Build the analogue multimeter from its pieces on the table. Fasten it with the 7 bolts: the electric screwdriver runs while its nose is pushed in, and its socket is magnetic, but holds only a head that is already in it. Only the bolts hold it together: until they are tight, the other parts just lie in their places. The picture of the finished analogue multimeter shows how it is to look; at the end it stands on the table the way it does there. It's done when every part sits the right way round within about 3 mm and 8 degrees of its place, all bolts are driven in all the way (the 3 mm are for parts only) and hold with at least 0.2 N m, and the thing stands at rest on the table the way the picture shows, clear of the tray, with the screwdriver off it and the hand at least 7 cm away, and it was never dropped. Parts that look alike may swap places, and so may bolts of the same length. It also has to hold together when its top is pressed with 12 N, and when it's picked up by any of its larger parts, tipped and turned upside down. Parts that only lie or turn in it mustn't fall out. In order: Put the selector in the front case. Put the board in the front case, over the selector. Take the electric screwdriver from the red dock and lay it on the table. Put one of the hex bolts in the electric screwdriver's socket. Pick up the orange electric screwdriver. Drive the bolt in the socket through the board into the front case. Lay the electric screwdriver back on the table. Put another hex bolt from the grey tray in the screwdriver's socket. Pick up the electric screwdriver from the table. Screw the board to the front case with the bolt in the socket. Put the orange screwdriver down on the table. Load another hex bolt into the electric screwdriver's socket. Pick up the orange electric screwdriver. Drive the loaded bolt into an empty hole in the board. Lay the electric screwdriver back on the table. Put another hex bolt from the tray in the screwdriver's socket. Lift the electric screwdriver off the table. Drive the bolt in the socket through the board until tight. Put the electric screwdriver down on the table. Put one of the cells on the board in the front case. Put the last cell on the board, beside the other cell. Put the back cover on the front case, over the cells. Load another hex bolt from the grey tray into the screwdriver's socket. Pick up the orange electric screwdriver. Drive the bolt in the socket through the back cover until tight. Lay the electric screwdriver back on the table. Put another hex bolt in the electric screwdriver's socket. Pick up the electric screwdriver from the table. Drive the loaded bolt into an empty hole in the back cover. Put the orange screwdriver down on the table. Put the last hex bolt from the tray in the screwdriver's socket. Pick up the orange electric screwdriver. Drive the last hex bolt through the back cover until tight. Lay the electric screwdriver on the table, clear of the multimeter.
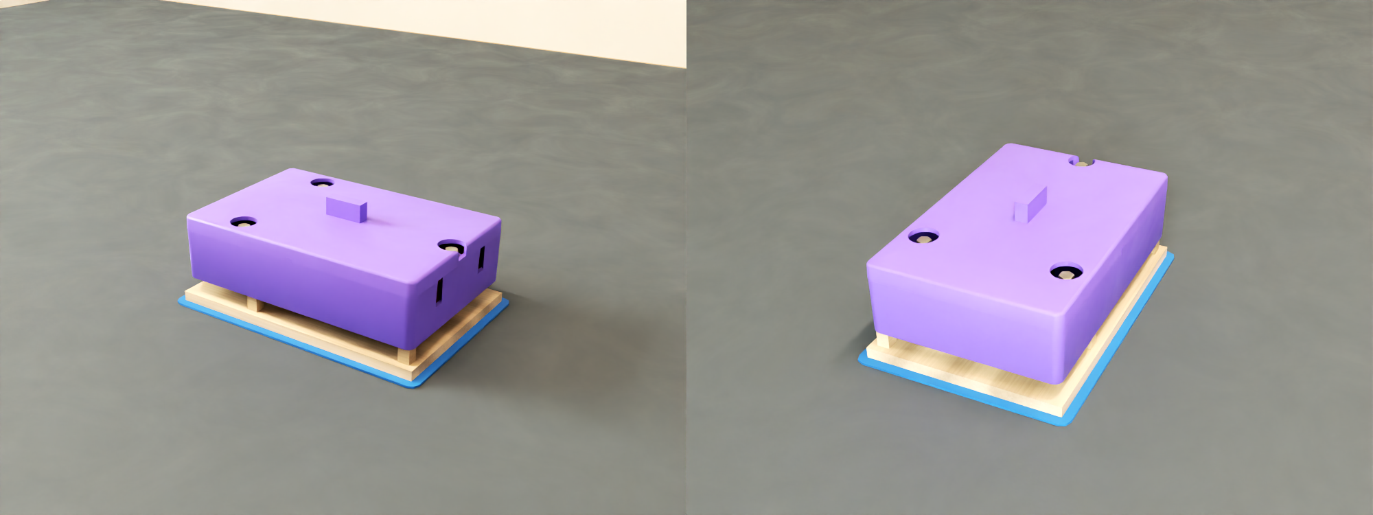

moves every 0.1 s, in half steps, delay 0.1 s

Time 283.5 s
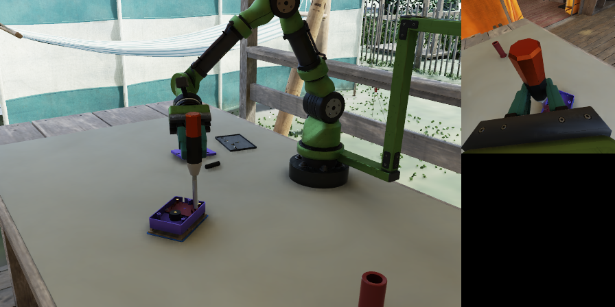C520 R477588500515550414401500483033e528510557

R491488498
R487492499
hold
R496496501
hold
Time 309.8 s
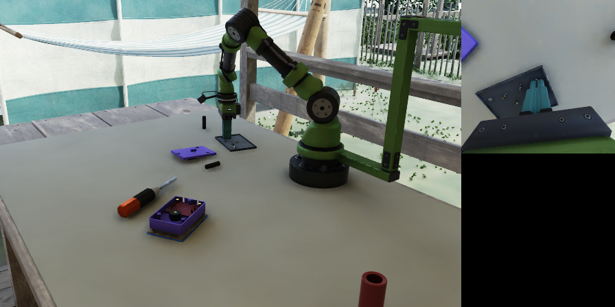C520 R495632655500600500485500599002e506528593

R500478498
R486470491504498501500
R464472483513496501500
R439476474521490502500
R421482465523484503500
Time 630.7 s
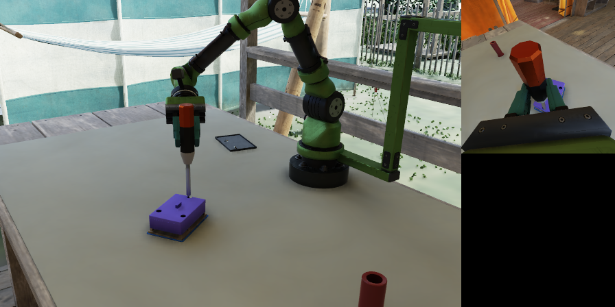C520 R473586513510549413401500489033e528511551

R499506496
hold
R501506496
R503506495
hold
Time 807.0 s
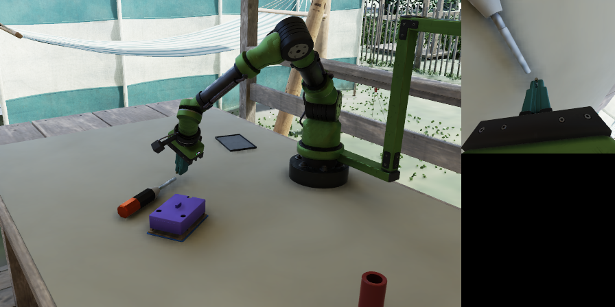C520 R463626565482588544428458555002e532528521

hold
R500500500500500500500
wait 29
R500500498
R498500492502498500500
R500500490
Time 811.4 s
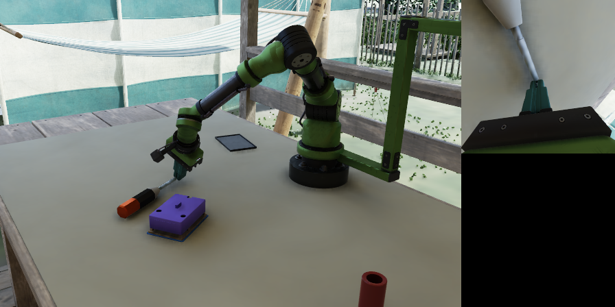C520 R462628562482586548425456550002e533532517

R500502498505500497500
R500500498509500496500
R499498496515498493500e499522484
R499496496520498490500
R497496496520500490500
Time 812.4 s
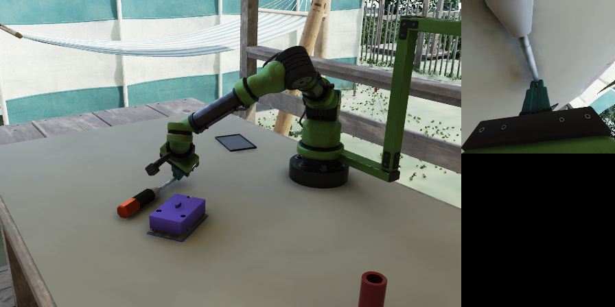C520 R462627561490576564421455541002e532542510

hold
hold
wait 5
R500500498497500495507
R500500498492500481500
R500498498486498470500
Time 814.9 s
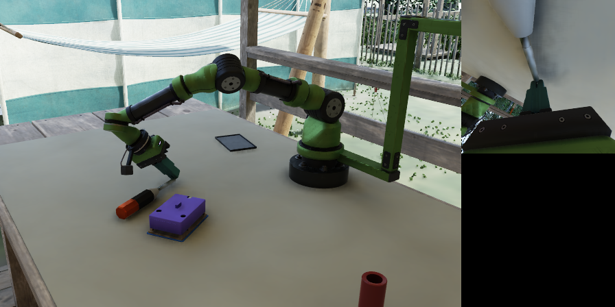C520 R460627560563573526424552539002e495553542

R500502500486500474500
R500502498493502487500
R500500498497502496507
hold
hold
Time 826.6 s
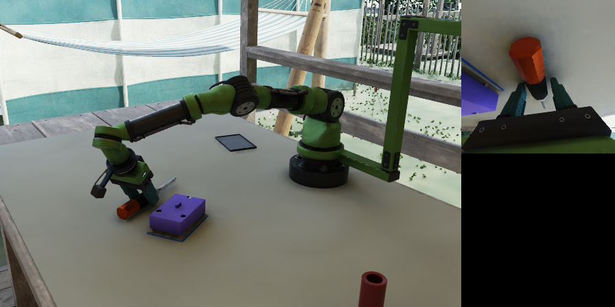C520 R444630527523587544411501545050e503561525

hold
R500498502500500502460
R500500500500500502460
R500500500500500500460
R500500500
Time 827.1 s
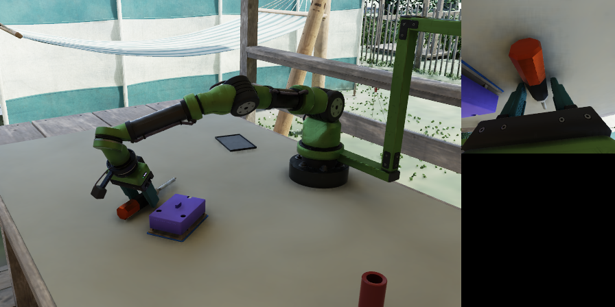C520 R444630527522587544411500545049e503561524

R500500500500500500460
R500500500500500500490
R500500500500500500490
R500500500500500500490
hold
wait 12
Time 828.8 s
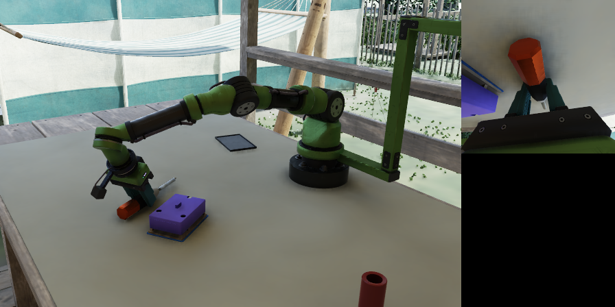C520 R444630527523587544411500545033e503561525

hold
hold
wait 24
R500498498
R501482496496500499500
R503458493490498500500
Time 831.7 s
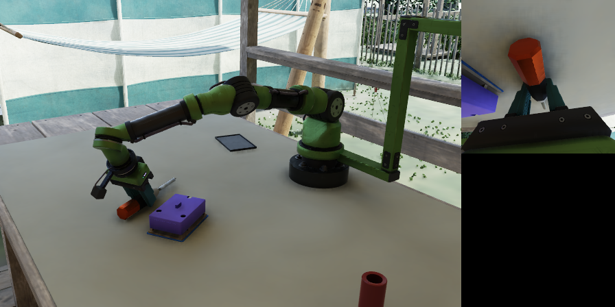C520 R444630527523587544411500545033e503561525

R501436487478494503500
R504430479464490503500
R510420471452486504500
R518408468446484503500
R526400460443482502500
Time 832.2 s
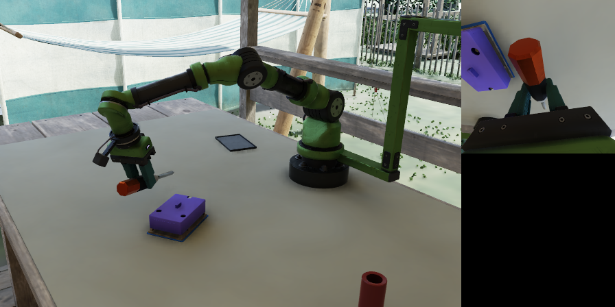C520 R445615522518596522408509538033e508542529

R531398455443482502500
R535400452446482503500
R537406451447482503500
R542410446447482503500
R547414441446482505500
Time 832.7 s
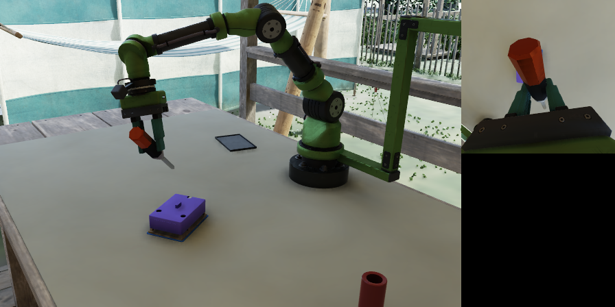C520 R454586509515594469403520511033e522518545

R550434434440484508500
R548462429437488511500
R535496435439490513500
R521522446446494513500
R509538465455498511500
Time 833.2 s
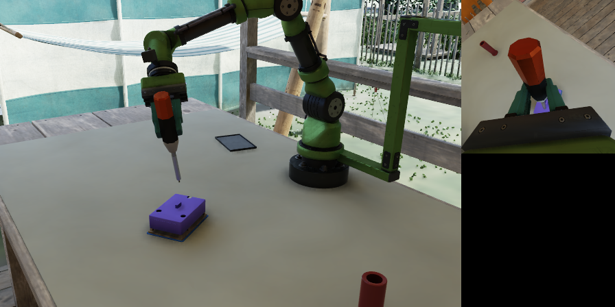C520 R465575493514569429401510491033e529511553

R502542479467498509500
R498530492481500506500
R500514498
R500502500500500500500
hold
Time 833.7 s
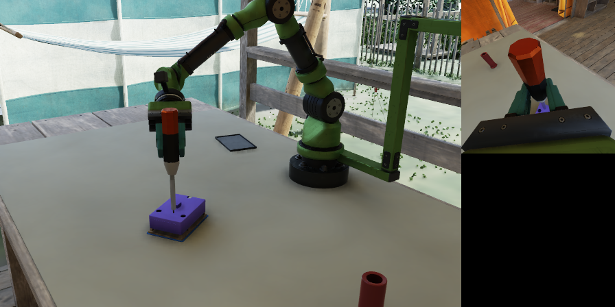C520 R466583488510549413401500489033e525513553

hold
hold
hold
hold
hold
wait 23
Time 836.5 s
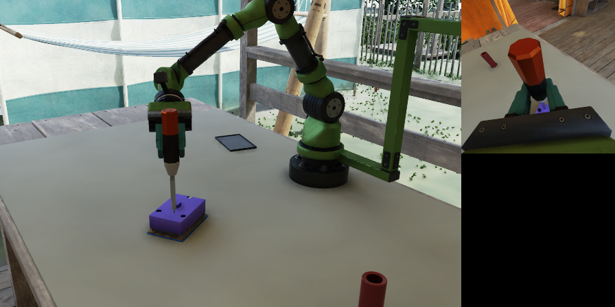C520 R466583488510550414401500489033e524513553

hold
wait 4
R502500502
R509500502
R511500502
R513502501
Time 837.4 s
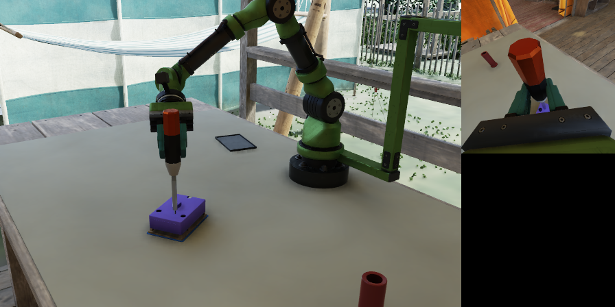C520 R467583488510550414401500489033e525513553

R513502501
R513500501
R511500502
R511502502
R508506500
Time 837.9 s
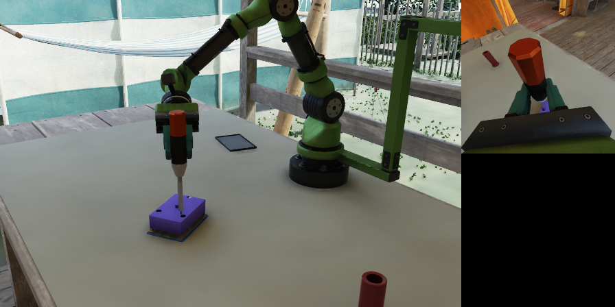C520 R470584488510550414401500489033e527511554

R504508499
R500510500
R498510502
hold
R500500500
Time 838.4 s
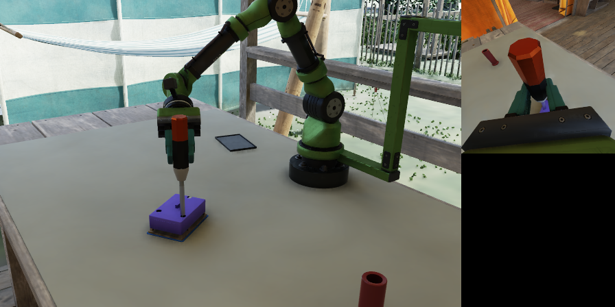C520 R471587489510550414401500489033e526512554

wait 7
R500500500
R500504500
R500508502
R501510504
R501510504
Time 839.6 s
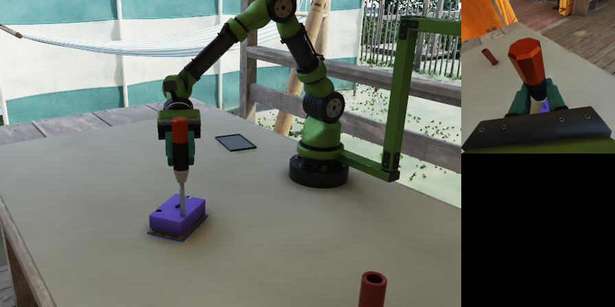C520 R471588489510549413401500489033e525512553

R501510504500500500500
R500508502
R502508500
hold
R504508499
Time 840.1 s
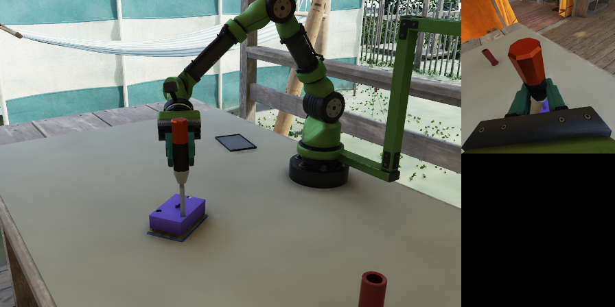C520 R471588489510549413401500489033e525512554

R504508501
R505508503
R503508504
hold
R501508504
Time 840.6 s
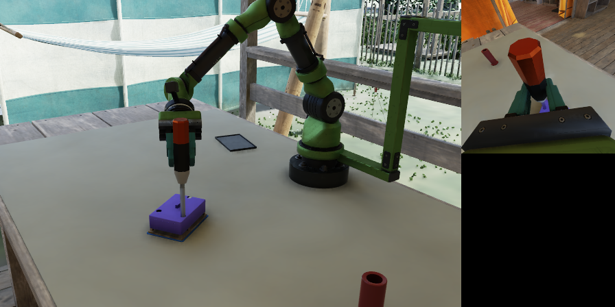C520 R471588489509548413401499489033e525512554

hold
R500508502
R500508500
R498508498
R500508498
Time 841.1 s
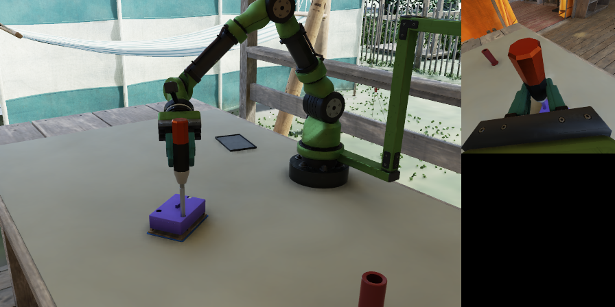C520 R471589489510548413401500489033e525513554

R502508498
R504508497
R504508499
R504506501
hold
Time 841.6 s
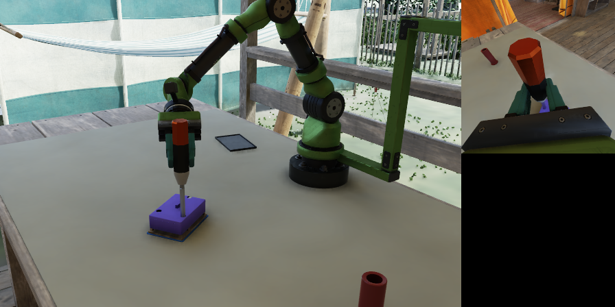C520 R471589489510549413401500489033e525512553

R503506504
R501506506
R501506504
R498508500
R500508500
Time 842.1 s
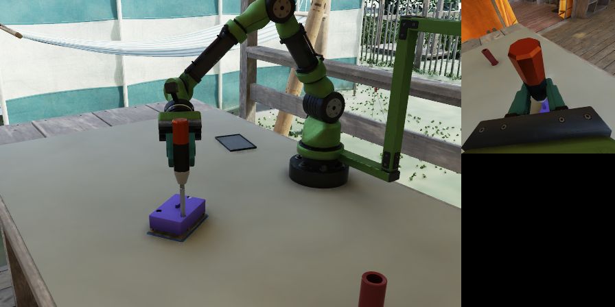C520 R471589489510548413401500489033e525512554

hold
R502506502
R502506502
hold
hold
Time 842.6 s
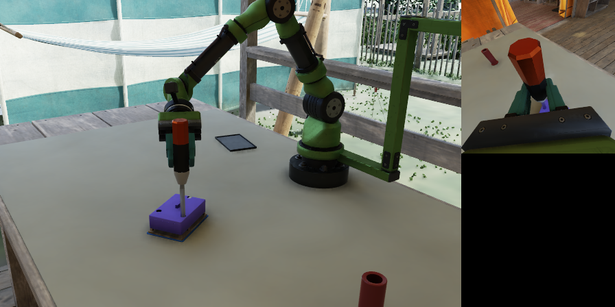C520 R471589489510548413401500489033e525513554

hold
hold
hold
hold
hold
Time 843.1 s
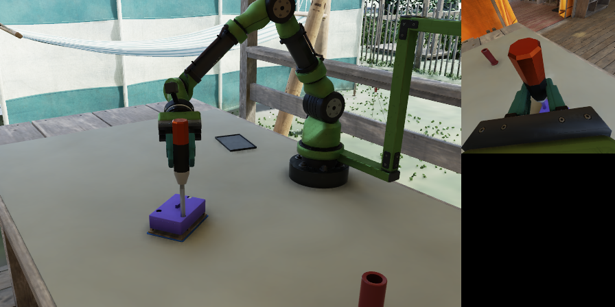C520 R471589489510548413401500489033e525513554

hold
hold
hold
hold
hold
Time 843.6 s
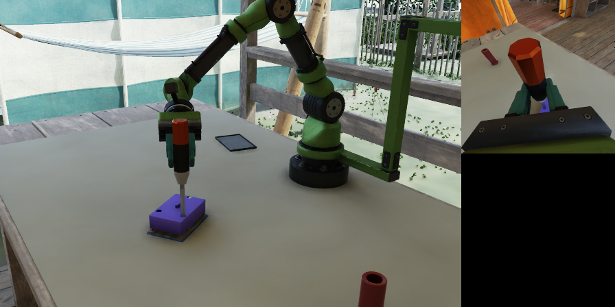C520 R471589489510548413401500489033e525513554

hold
hold
R500508502
hold
R500508502
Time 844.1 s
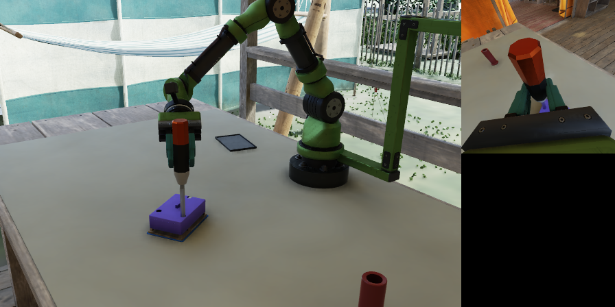C520 R471589489510548413401500489033e525513554

R500510502
hold
hold
hold
hold
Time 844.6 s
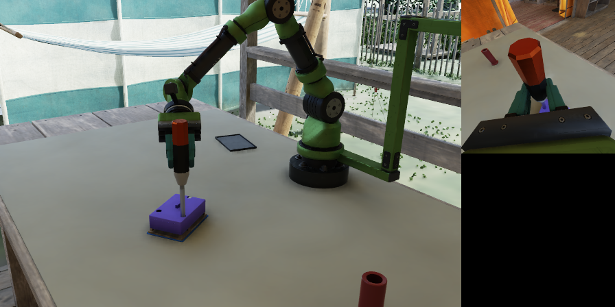C520 R471589489510548413401500489033e524513553

hold
hold
R500510502
hold
hold
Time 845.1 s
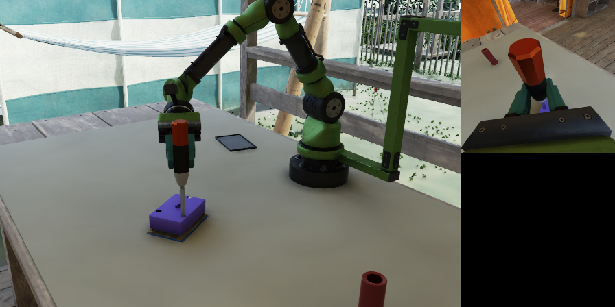C520 R471589489510548413401500489033e524513553

R502508502
hold
hold
R500510500
hold
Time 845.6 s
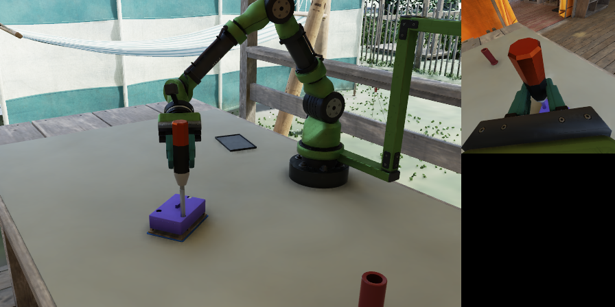C520 R471590489510548413401500489033e524513553

hold
hold
R502510500
hold
R502508502
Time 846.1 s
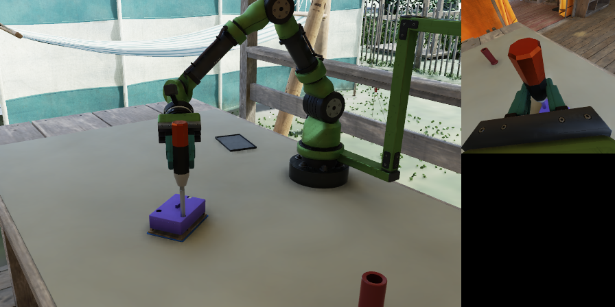C520 R471590489510549413401500489033e524513553

R502508502
hold
hold
hold
hold
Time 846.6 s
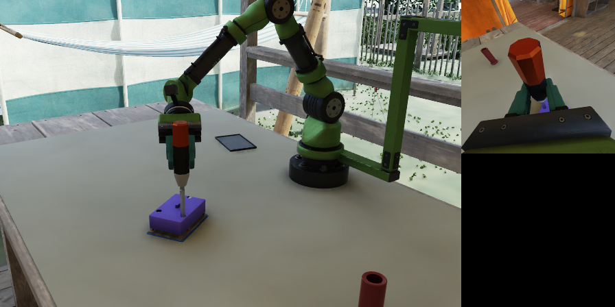C520 R471590489510548413401500489033e524513553

hold
hold
hold
hold
hold
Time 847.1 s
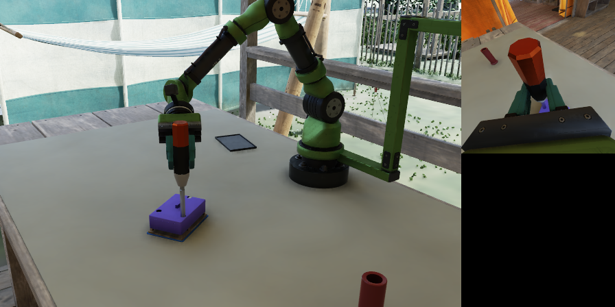C520 R471590489510548413401500489033e524513553

hold
hold
hold
hold
hold
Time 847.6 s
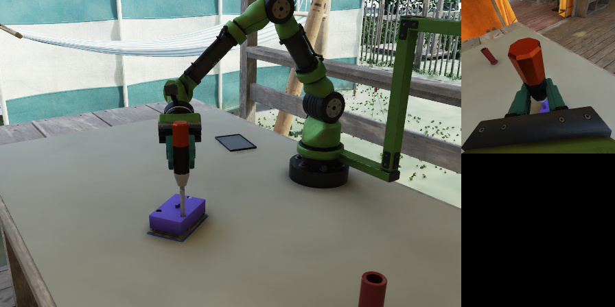C520 R471590489510548413401500489033e524513553

hold
hold
hold
R502508500502498500500
R502506500502494500500
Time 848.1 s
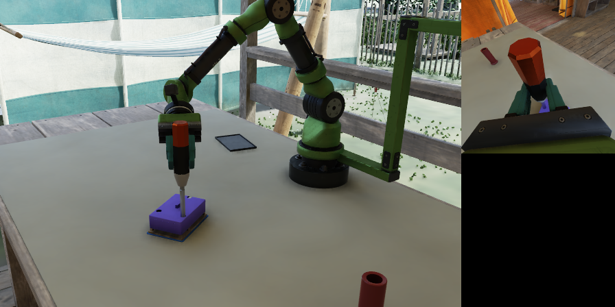C520 R471590489510549413401500488033e524513553

R502502498502492500500
R502502500502494500500
R502500500500496500500
R500500500
R500498500
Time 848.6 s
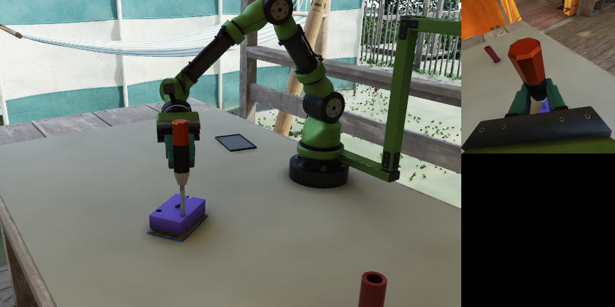C520 R471589489514549414401500484033e523513553

R500496500
R500494500
R500490500
R500486500
R500486500
